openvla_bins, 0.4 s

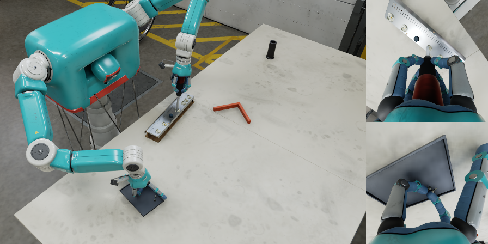R -154 255 1296, 6 62 78, 45 -71 54, 3, tips 0 -7 109, 97 0 108, 0 9 111, -96 0 108. L -14 -145 1486, -12 82 56, -78 -43 46, 23, tips 0 19 121, 18 0 122, 0 -17 121, -18 0 121. Base. Camera 1091, 0 -71 -70

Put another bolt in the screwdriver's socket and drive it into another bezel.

122 128 130 128 121 123 10 128 127 129 128 128 128 128 128 128 128 128 128 136 122 141 96 115 141 15 128 128 128 128 128 128 128 128 128 128 128 128 128 128 128
